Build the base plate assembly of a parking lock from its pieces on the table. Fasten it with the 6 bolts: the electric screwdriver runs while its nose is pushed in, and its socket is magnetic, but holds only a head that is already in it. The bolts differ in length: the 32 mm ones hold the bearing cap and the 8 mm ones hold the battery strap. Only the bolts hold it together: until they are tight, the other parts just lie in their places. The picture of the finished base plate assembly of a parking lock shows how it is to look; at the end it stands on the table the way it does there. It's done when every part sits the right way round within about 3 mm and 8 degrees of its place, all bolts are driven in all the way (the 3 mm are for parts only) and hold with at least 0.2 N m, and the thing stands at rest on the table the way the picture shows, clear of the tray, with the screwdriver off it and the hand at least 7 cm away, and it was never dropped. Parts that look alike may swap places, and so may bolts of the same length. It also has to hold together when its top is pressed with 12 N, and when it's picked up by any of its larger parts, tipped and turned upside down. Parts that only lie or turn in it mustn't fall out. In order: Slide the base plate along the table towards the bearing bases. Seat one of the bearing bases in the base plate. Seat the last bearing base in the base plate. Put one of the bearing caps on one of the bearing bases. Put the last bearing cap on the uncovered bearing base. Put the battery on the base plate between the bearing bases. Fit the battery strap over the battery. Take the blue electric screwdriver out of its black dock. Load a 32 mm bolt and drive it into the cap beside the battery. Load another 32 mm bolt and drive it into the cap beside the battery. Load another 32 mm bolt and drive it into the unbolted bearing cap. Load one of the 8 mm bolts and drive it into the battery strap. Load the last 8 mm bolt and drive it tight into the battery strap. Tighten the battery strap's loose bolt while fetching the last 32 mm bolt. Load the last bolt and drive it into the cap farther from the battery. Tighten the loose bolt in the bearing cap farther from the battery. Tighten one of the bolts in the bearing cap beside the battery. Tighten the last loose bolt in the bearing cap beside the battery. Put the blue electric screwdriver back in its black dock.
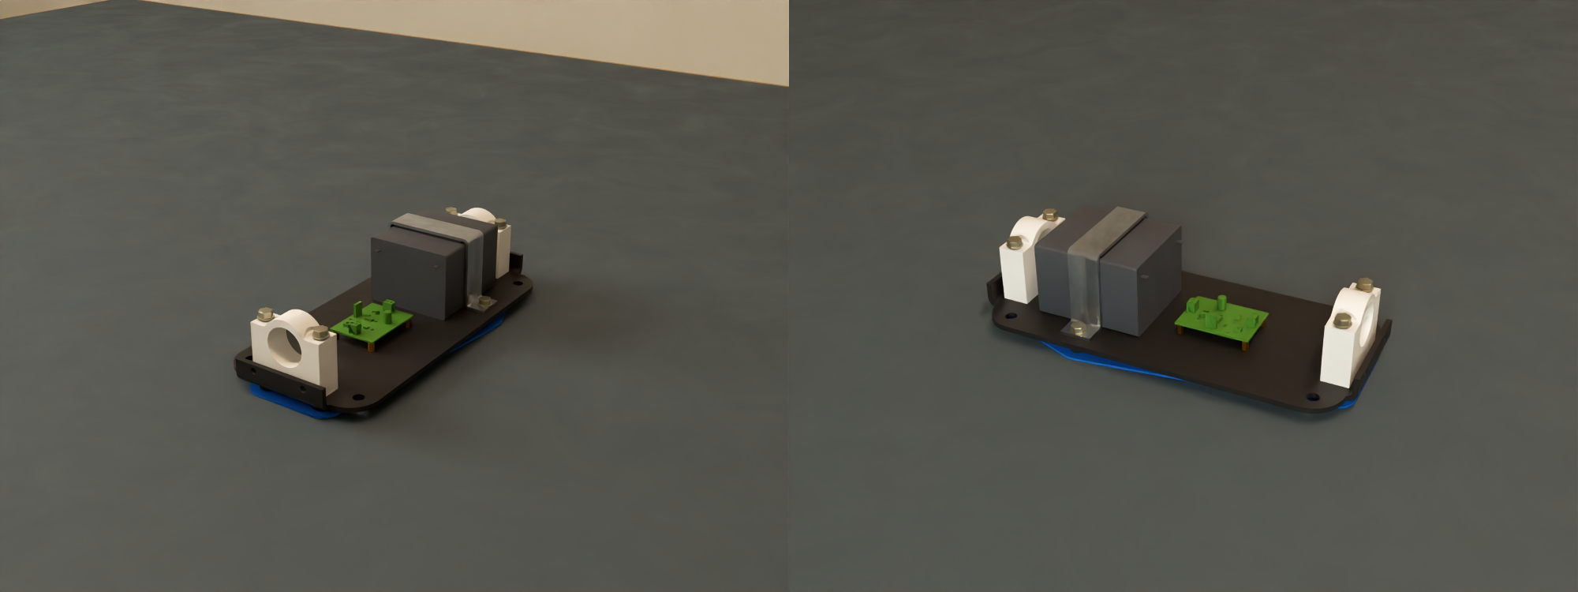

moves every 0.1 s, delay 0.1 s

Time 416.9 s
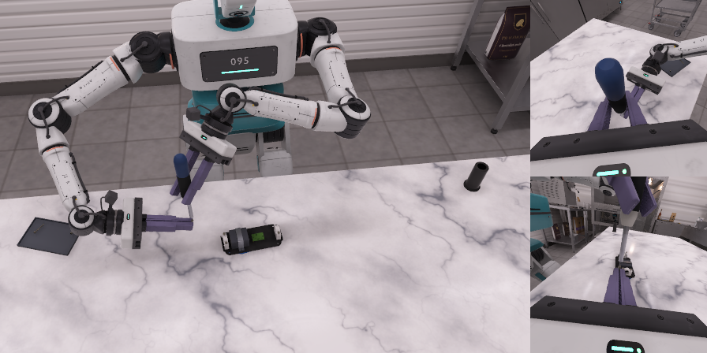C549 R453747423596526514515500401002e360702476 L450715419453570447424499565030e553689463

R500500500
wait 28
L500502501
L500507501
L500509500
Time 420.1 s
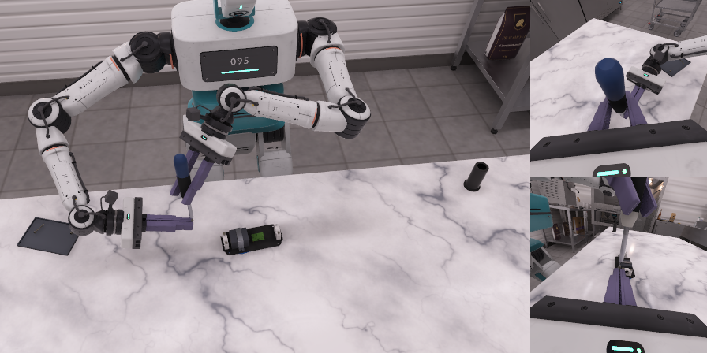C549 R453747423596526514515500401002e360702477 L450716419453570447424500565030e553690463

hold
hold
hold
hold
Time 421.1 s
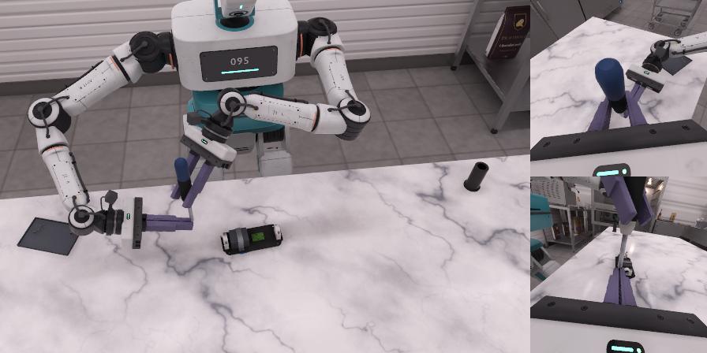C549 R453747423596526514515500401002e360702477 L450718419453570447424499566030e553691463

L501506501
L501507501
L499507500
L499507500
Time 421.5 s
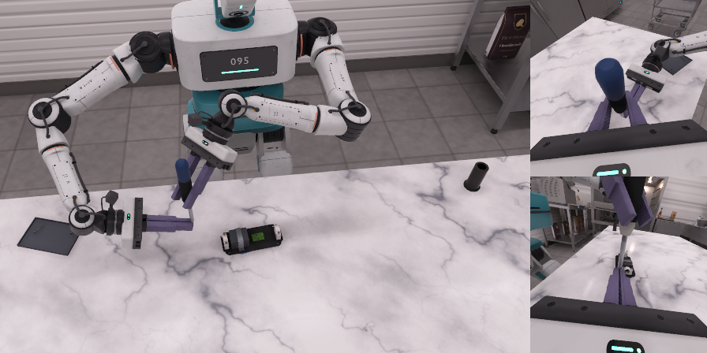C549 R453747423595527514515500401002e360702477 L450720419453570446424499566030e554692463

hold
R501496500500500497500
R501497500501500494500
R501498500501500492500
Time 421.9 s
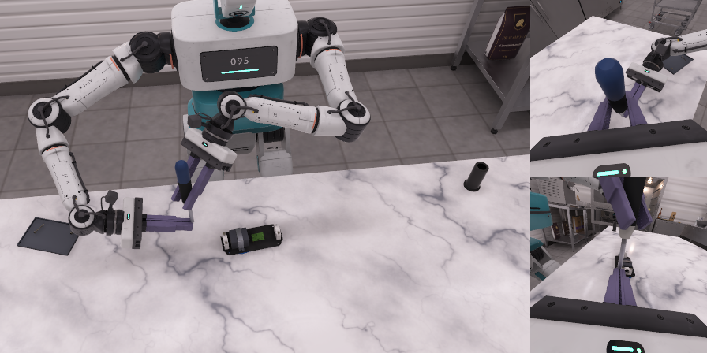C549 R453747423596526514515500401002e360702477 L450720419453570446424500565030e553692463

R502498500501500492500
R502497500501500492500
R501497500501500491500
R501498500502500491500
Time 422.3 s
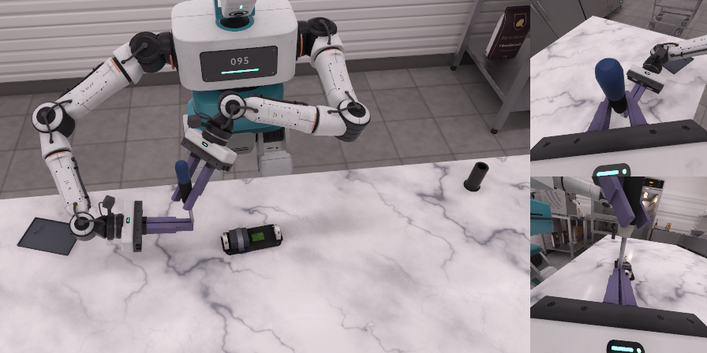C549 R454747423598515514514500401003e361706476 L450720419453570446424500565030e553692463

R502498501502500491500 L500504501
R502498501501500493500
hold
L500503501
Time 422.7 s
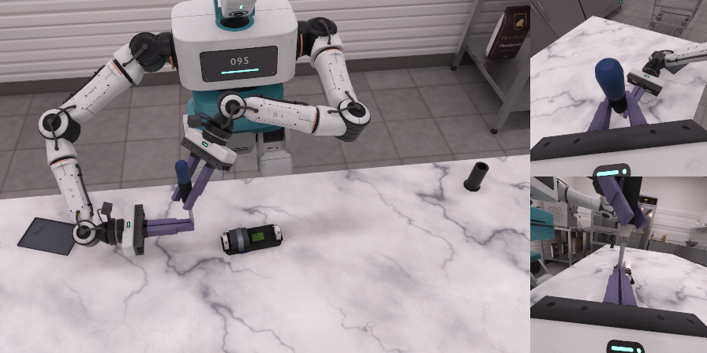C549 R454747423599504514514500401003e364710476 L450720419453570446424500565030e553692463

L500500501
L500499500
L500500500
hold
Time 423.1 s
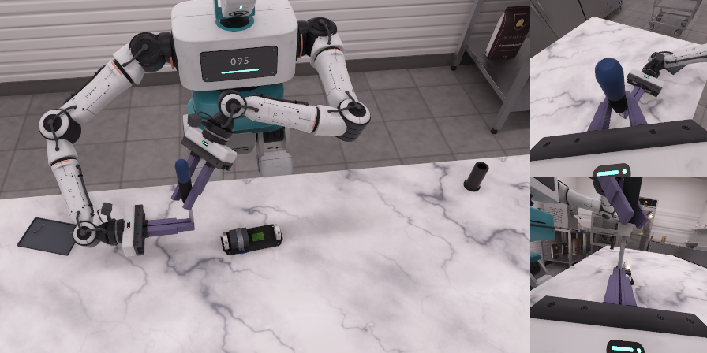C549 R454747423599503514514500401002e364710476 L450720419453570446424500565030e553692463

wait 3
R500499500500500499540
R500499500500500499540
R500499500500500500540
R500499500500500500540
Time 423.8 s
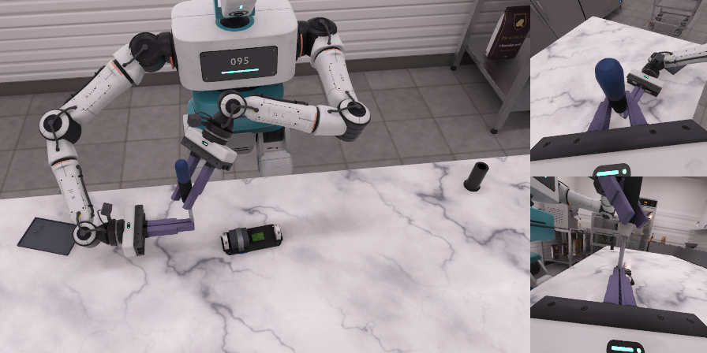C549 R454746423599502514514500401021e364710476 L450720419453571447424499565030e553692463

R499502501500500500540
R500502501500500500540
R500501500500500500540
R500500500500500500529
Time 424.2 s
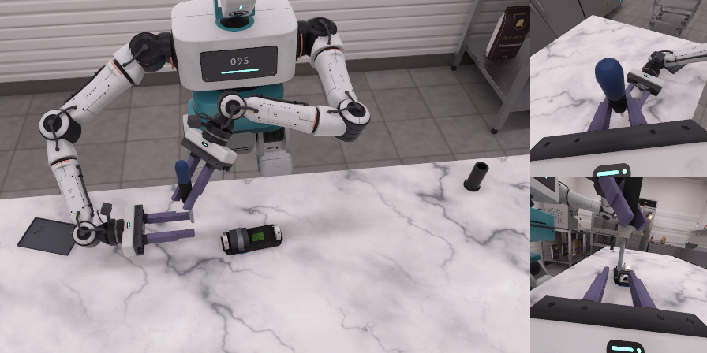C549 R454747423599503514514500401056e364710476 L450720419453571447424499565030e553692463

hold
hold
L500498501
L500496501
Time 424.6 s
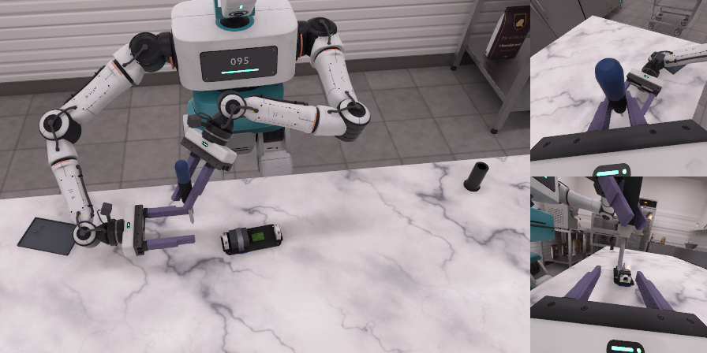C549 R454747423599503514514500401085e364711476 L450720419453571447424499565030e553692463

L500493501
hold
L500498500
hold
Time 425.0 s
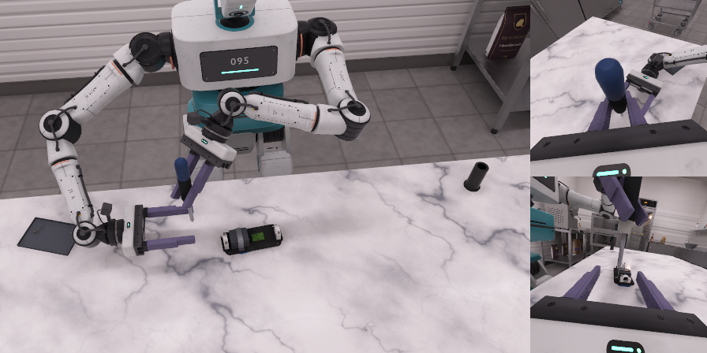C549 R454747423599503514514500401085e364711476 L450718419453571447424499566030e553691463

hold
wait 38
L502500499500502500500
L505501498501505499500
L513503495502510498500
